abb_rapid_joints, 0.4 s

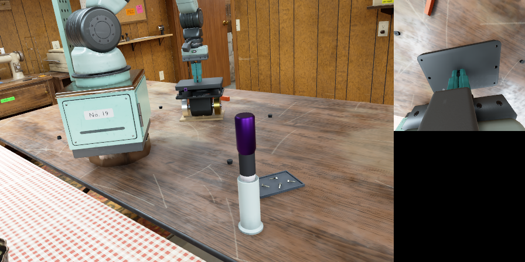R joints -37 39 17 115 -22 28 -9, 275 305 150, 0 0 -100, 98 -18 0, 6. Camera 243 -975 408, 0 94 -35, 99 -4 -10
MoveAbsJ [-37.3,39.2,16.7,115.4,-22.2,28.4,-9.4], vmax, fine, tool0;
g_MoveTo 6.0;

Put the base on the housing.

MoveAbsJ [-38.1,38.6,15.8,116.4,-22.7,27.8,-8.3], vmax, fine, tool0;
g_MoveTo 0.0;
